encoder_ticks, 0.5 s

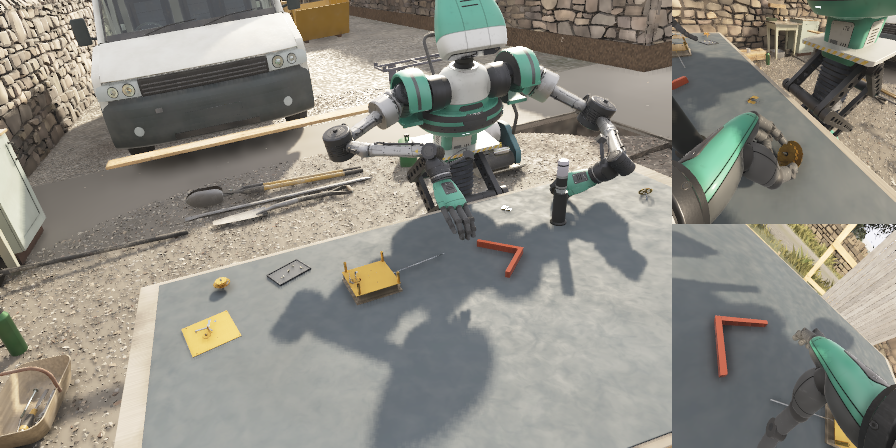R joints 53 72 -50 121 48 -66 50, 512 -268 857, 0 0 -100, 100 0 0, 96, tips 15 -36 106, 21 130 107, 4 130 108, -13 131 104, -30 124 85. L joints 55 46 -58 85 110 -104 -55, 356 196 788, -63 15 -76, 25 97 -2, 19, tips 16 -24 124, 15 -72 126, 6 -45 63, -10 -43 56, -22 -41 51. Torso joints 204. Base. Camera 1608 -823 1563, -86 17 -47, 26 96 -14
2652,2863,1474,3424,2596,1296,2615,96,15,-36,106,21,130,107,4,130,108,-13,131,104,-30,124,85,2673,2575,1384,3019,3304,863,1419,19,16,-24,124,15,-72,126,6,-45,63,-10,-43,56,-22,-41,51,204,0,0,2048

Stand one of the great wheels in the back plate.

2652,2864,1474,3425,2596,1297,2615,96,15,-37,107,21,130,107,4,130,109,-12,131,104,-30,125,84,2684,2573,1391,3023,3312,853,1433,4,17,-40,121,17,-53,121,6,-45,63,-10,-43,56,-22,-42,51,204,0,0,2048
